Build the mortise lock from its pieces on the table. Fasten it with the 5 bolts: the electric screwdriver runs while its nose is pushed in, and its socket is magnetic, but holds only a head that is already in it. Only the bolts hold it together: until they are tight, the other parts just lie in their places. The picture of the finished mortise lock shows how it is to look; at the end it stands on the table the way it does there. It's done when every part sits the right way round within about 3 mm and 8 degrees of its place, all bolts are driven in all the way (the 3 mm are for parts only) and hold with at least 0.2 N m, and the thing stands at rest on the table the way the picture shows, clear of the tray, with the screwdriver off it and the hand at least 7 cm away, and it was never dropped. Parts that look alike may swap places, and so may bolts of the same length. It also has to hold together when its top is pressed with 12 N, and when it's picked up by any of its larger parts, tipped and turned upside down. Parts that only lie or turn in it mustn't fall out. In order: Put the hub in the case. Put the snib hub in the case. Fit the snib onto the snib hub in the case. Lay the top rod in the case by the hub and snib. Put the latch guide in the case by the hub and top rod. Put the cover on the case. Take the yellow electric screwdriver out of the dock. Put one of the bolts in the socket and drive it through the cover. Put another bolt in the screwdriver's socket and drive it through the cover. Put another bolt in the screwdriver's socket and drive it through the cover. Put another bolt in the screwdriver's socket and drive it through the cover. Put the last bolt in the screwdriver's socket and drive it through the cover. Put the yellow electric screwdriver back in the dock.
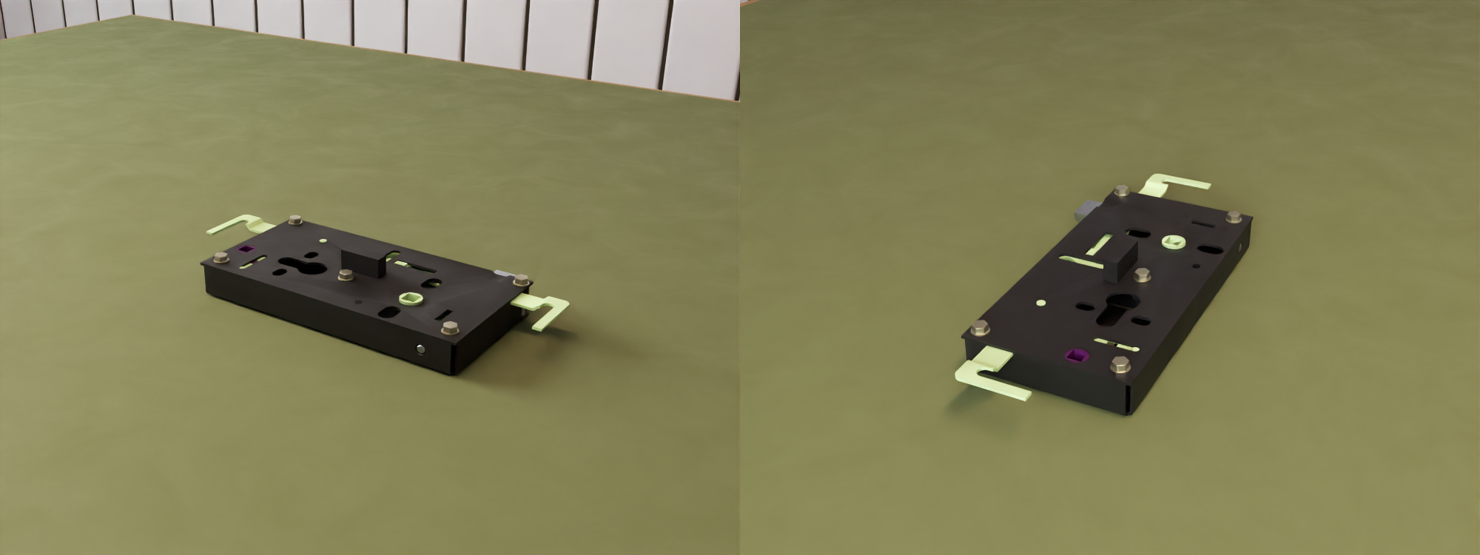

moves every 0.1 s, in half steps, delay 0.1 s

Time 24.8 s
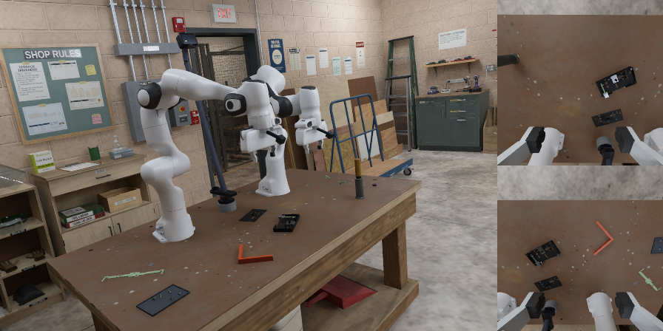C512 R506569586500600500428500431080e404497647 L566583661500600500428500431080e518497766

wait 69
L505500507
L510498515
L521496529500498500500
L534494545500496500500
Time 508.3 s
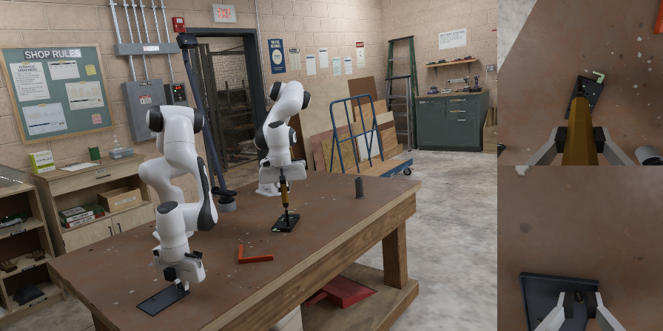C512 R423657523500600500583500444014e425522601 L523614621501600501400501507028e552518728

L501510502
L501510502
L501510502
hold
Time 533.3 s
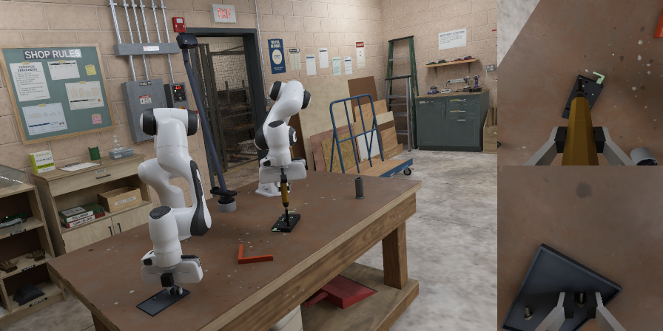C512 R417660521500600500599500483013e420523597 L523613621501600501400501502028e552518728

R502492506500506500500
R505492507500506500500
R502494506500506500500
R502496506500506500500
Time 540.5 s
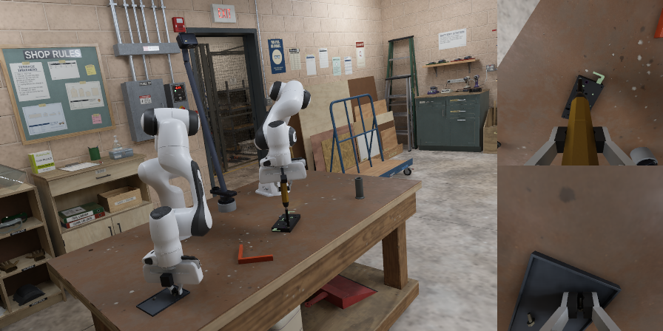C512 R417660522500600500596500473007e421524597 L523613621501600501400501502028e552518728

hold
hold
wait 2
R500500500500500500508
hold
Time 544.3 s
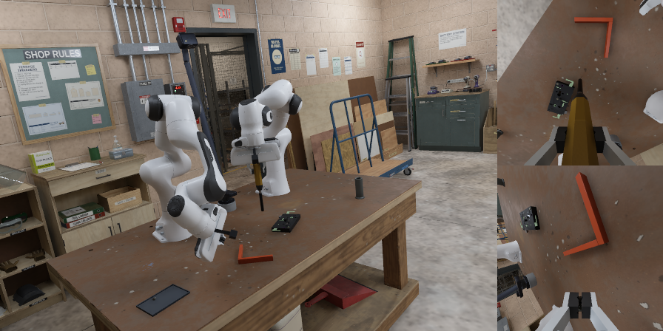C512 R460637566539570560457572445003e424512614 L497587607501600500400501502028e539522719

R552494554553540526500
R552494554555538530500
R552496556556536531500
R551498555556534531500
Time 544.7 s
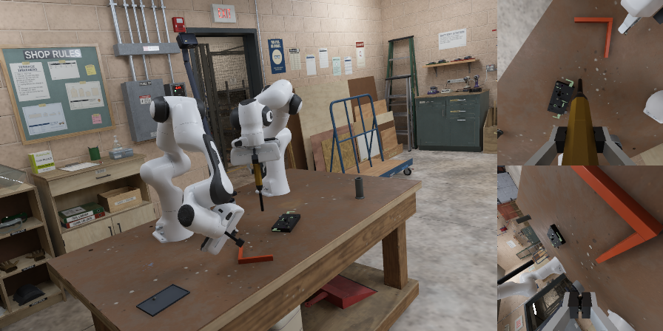C512 R471635578546553571431571492003e428515613 L497587607501600500400501502028e539522719

R552500554557530533500
R551502552559526535500 Le506504498
R550502553559524535500
R548502552557520536500
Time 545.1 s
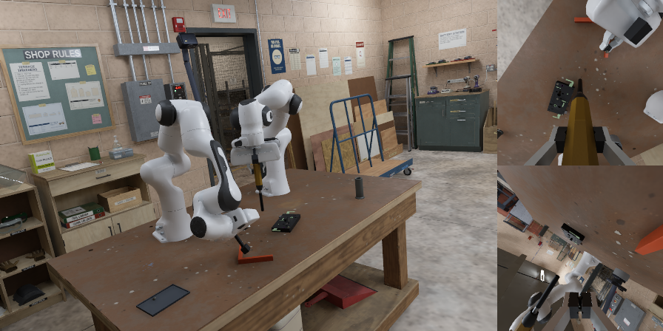C512 R481635588551536579418550530003e432518611 L497587607501600500400501502028e540522718

R547504553553516534500
R543500551544510528500
R538496544534508520500
R531494537522504514500
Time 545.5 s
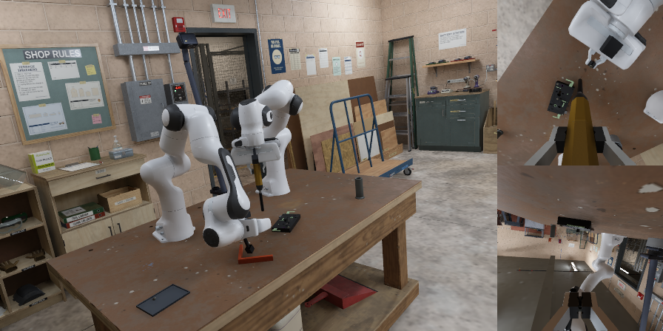C512 R491635599554518582416512552003e437523610 L497587607501600500400501502028e540522718

R521496529513502508500e512500514
R513494518
R507496510
R505498504
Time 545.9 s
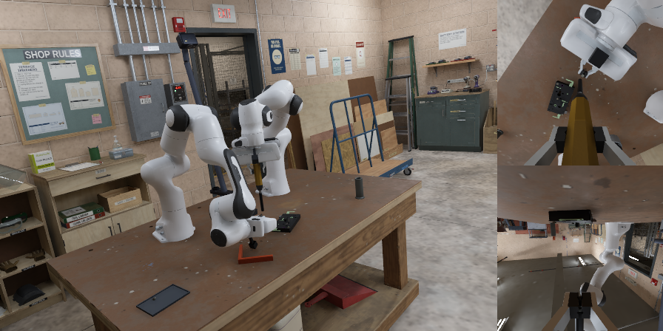C512 R496634606554512583416500555003e440523612 L497587607501600501400501502028e540522718

hold
R500500500
hold
hold
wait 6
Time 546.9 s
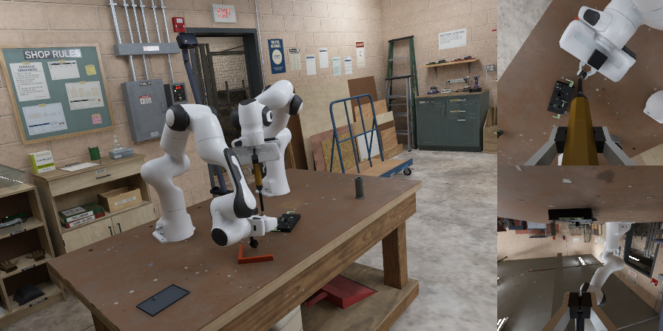C512 R497634606554512583416500555003e440523612 L497587607501600500400500502028e540522718

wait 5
R502496503
R505494507
R505494507
R503496505
R502494503
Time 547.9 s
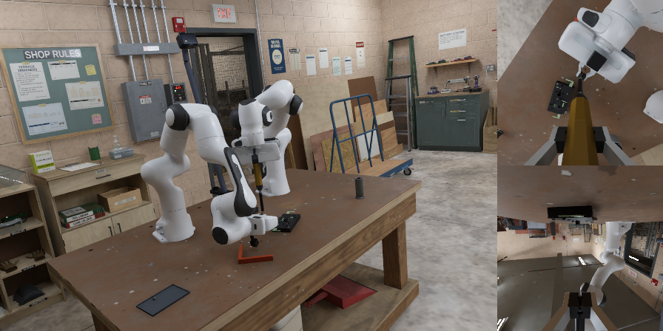C512 R497633607554512583416500555003e439522613 L497587607501600500400501502028e540522718

R501494502
R500494500
R500494500
R500492500
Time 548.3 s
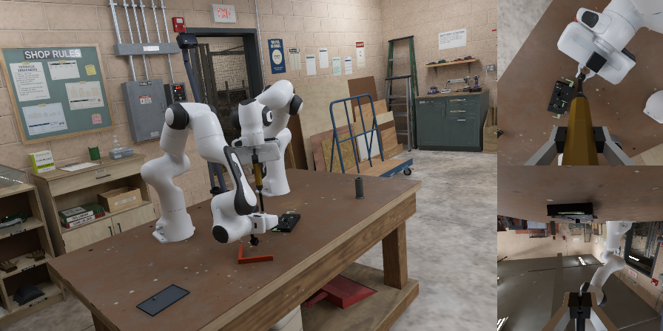C512 R498632607554512583416500555003e439521614 L497587607500600500400500502028e540522718

R500492500
R500490500
R500490500
R500490500
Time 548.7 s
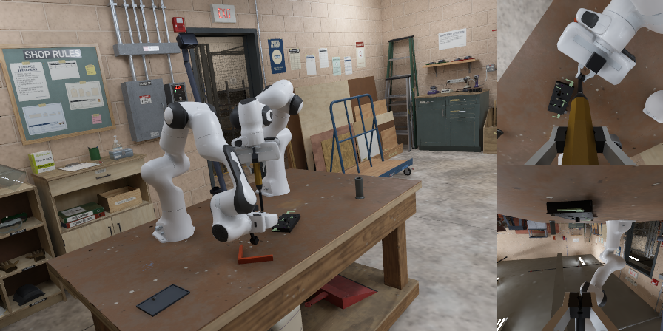C512 R498630608554512583416500555003e438520614 L497586607500600500400500502028e540522718

hold
R502494499
R502496499500500500508
hold
